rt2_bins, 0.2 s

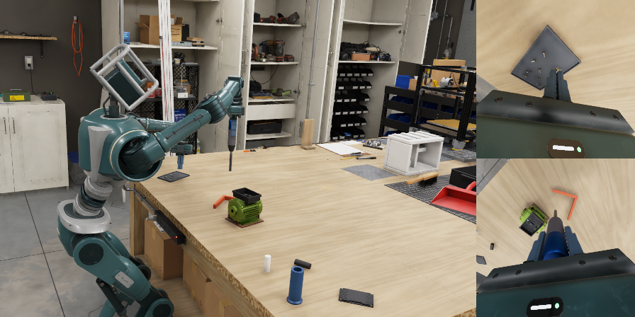R 521 -38 348, 0 0 -100, 34 94 0, 35. L 491 451 51, -12 -19 -97, 84 -54 0, 2. Base. Camera -424 -1723 795, 48 83 -28, 87 -49 6

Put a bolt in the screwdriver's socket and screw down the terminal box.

0 128 128 128 128 128 128 255 129 108 140 140 119 98 255 128 128 128
